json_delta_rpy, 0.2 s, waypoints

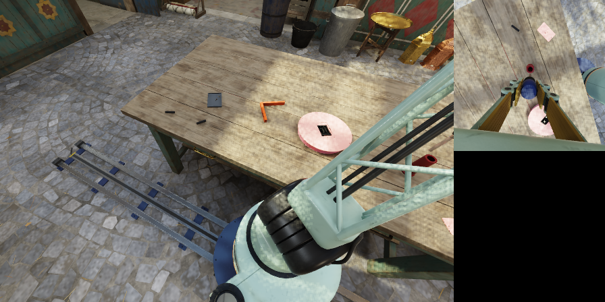R -23 -647 285, -2 -1 -100, -3 100 -1, 37. Base. Camera 41 173 664, 48 -29 -83, -51 -86 0

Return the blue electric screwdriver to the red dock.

{"arm": {"position": {"x": -22.3, "y": 1.7, "z": -20.0}, "rotation": {"roll": 0.3, "pitch": 0.0, "yaw": -0.6}, "grip": 0.15}, "base": {"forward": -0.5, "left": 0.0, "turn_left": 0.0}}
